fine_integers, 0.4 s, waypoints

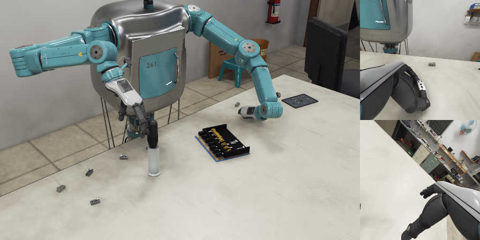R 507 -397 268, 0 0 -100, 100 0 0, 96, tips 15 -12 123, 21 106 124, 4 106 125. L 413 309 -1, -28 64 -71, 92 40 0, 13, tips 18 -28 106, 17 -68 107, 6 -44 64. Base. Camera 1329 -959 823, -65 59 -48, 67 74 0
50705,-39657,26816,22201,22222,22,9600,1504,-1196,12310,2121,10565,12425,405,10618,12530,41271,30911,-52,-13306,-20377,-5429,1266,1772,-2800,10618,1716,-6772,10747,640,-4360,6405,0,0,0

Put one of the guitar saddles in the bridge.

50700,-39646,26822,22201,22233,12,9600,1501,-1190,12311,2123,10560,12426,403,10614,12531,41338,30760,469,-14982,-22929,-3489,0,1768,-3394,10446,1817,-6078,10447,639,-4440,6322,0,-44,-2
